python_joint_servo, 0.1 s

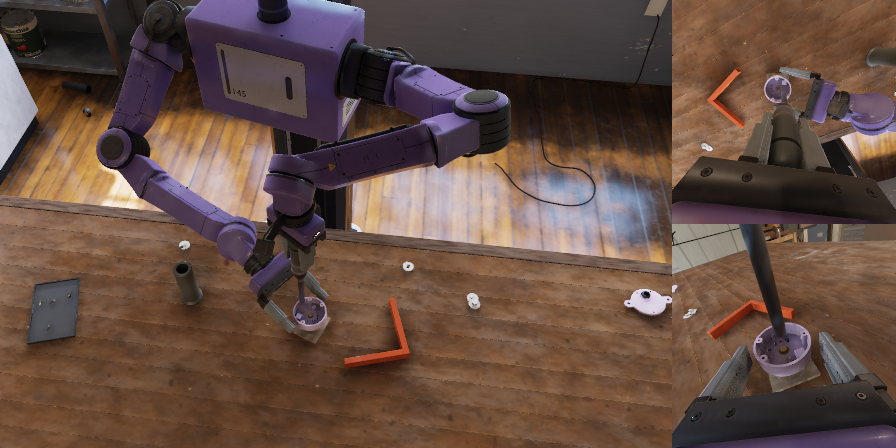R joints 53 11 91 87 -156 -18 -139, 462 226 806, 34 88 -35, 93 -36 0, 88. L joints 124 55 66 111 -37 -106 -115, 462 221 999, -1 0 -100, -36 -93 0, 31. Torso joints 702. Base. Camera 1048 521 1923, -58 -22 -79, -36 93 0
right.servo_j([0.919, 0.195, 1.586, 1.524, -2.730, -0.310, -2.419])
right.gripper.move(0.088)
left.servo_j([2.156, 0.955, 1.157, 1.939, -0.649, -1.855, -2.009])
left.gripper.move(0.031)
torso.move(0.702)
base.move(0.000, 0.000, 0.000)

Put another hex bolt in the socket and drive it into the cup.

right.servo_j([0.925, 0.300, 1.605, 1.658, -2.662, -0.363, -2.409])
left.servo_j([2.159, 0.954, 1.158, 1.939, -0.647, -1.857, -2.008])
left.gripper.move(0.001)
